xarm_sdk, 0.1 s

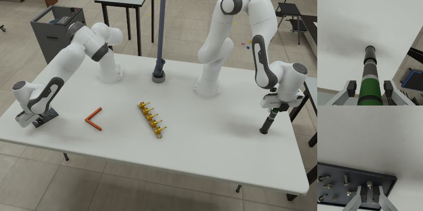R 556 -637 16, 0 0 -100, 94 -35 0, 10. L 354 714 189, 0 0 -100, -26 97 0, 48. Camera 1295 226 1075, -69 -12 -72, -19 98 2
right.set_servo_cartesian([555.7, -637.0, 15.8, 179.9, 0.0, 69.3])
right.set_gripper_position(111)
left.set_servo_cartesian([354.0, 714.3, 189.2, -179.8, -0.1, -165.0])
left.set_gripper_position(514)

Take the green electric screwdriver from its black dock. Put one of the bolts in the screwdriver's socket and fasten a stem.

right.set_servo_cartesian([555.7, -637.0, 14.8, 179.9, -0.1, 69.3])
left.set_servo_cartesian([354.0, 714.3, 189.1, -179.8, -0.1, -165.0])
left.set_gripper_position(89)
